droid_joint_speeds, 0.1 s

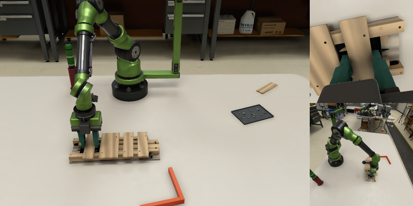R joints 36 35 26 102 -35 56 -16, 415 -119 47, 0 0 -100, 3 -100 0, 35. Camera 1177 86 723, -83 2 -56, 3 100 0

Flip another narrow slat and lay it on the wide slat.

[0.00, 0.00, 0.00, 0.02, 0.00, -0.02, 0.01, 0.69]
